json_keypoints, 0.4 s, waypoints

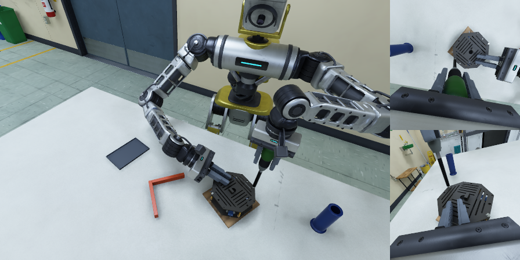R 447 16 75, 5 93 -37, 100 -5 2, 13. L 437 112 197, 2 -1 -100, -17 -99 0, 36. Base. Camera 856 24 658, -70 -21 -68, -32 95 4
{"right": {"points": [440.5, -95.1, 119.2, 430.6, 17.1, 74.7, 463.1, 15.5, 75.2]}, "left": {"points": [434.8, 112.3, 316.9, 432.5, 83.8, 197.0, 442.2, 139.2, 196.9]}, "base": [0.0, 0.0, 0.000]}

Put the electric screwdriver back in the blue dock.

{"right": {"points": [439.9, -94.2, 115.6, 429.7, 17.2, 69.4, 462.2, 15.6, 69.8]}, "left": {"points": [435.9, 114.4, 341.0, 434.3, 90.6, 221.1, 442.2, 136.5, 221.0]}, "base": [0.0, -0.1, 0.000]}
